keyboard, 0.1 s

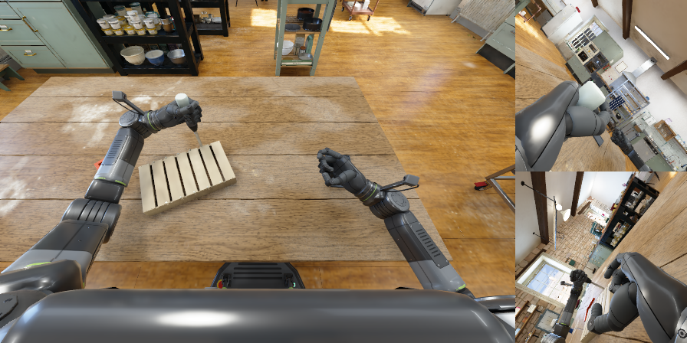R 171 400 270, -98 -21 -6, -6 0 100, 30, tips 16 16 107, 16 78 107, 6 44 74, -10 40 66, -21 39 59. L -170 337 411, 86 -11 -50, -48 14 -86, 0, tips 35 -63 103, 20 -37 69, 5 -35 69, -9 -31 64, -22 -30 62. Base. Head 0 53. Camera 1324, 0 85 53, 100 0 0

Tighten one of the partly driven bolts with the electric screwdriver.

R> x1 L> f1
